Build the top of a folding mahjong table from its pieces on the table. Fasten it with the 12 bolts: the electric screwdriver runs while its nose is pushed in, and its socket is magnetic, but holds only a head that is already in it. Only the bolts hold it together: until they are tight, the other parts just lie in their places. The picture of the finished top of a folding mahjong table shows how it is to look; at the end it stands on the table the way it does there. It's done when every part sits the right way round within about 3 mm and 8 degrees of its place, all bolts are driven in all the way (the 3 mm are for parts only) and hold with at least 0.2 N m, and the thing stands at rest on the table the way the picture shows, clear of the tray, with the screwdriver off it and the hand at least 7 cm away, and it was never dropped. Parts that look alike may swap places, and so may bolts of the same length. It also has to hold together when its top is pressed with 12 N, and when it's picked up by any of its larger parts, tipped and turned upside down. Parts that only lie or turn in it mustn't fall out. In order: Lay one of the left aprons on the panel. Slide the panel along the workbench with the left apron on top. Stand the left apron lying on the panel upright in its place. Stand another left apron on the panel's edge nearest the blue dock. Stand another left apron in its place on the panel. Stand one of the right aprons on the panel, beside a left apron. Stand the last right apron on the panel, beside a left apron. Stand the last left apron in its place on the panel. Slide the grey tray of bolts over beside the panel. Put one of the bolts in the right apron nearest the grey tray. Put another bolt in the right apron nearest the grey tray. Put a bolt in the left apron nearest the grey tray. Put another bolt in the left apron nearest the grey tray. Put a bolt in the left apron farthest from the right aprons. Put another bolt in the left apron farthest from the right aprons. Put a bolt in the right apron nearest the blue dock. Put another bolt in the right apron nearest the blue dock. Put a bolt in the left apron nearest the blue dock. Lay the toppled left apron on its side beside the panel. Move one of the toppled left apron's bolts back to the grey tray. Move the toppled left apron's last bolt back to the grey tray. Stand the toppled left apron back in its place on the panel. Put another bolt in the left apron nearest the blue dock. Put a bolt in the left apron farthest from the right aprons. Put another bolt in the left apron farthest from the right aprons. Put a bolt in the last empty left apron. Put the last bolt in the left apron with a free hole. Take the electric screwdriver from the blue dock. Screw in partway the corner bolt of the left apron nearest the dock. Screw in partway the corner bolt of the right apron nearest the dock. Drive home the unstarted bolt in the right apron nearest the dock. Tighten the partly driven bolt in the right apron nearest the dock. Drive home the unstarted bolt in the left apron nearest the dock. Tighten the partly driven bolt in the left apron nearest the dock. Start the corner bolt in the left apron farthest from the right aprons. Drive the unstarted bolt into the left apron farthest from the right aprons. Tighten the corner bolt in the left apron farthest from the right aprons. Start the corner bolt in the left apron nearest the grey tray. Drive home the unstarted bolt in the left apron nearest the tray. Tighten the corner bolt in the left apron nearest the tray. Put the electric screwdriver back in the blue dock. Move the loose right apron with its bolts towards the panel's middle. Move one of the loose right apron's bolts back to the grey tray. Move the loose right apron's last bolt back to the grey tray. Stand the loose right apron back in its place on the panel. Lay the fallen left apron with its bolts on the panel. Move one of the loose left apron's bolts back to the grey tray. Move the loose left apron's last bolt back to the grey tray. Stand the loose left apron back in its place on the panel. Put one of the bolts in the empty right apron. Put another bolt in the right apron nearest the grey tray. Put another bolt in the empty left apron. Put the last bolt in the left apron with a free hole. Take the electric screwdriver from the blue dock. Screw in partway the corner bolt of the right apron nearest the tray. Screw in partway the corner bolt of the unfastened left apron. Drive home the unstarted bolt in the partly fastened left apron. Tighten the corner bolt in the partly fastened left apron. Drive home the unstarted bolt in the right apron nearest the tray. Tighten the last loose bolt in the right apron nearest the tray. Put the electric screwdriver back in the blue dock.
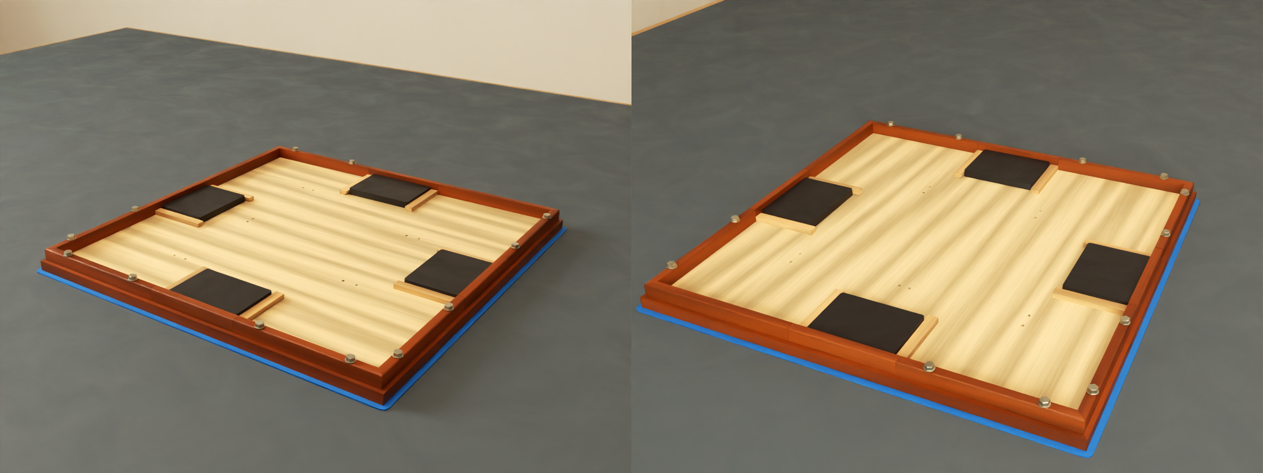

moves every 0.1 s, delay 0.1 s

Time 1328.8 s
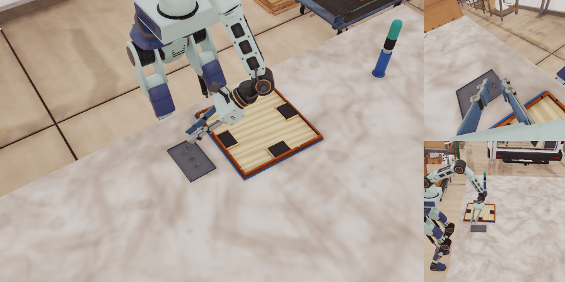C551 R482763466425561474466499594027e498644509

R496512498499487503500
R498510500499494501500
R499506500
hold
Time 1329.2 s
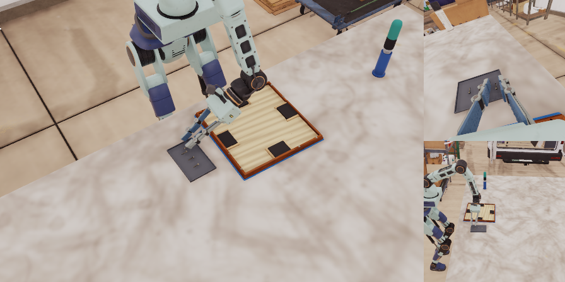C551 R480767466429558460451499587024e500646509

hold
hold
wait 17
R500500500500500500493
R500501500
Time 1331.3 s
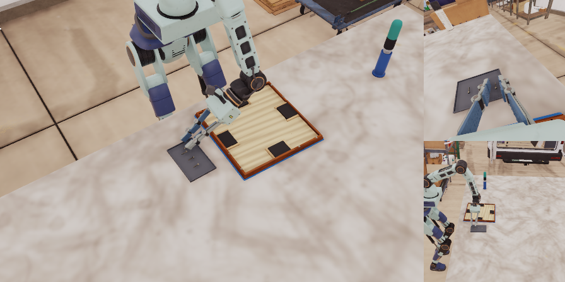C551 R480767466429558460451500587024e500646509

R501503500500500500489
R501506500
R501508500500499500500
R500507500
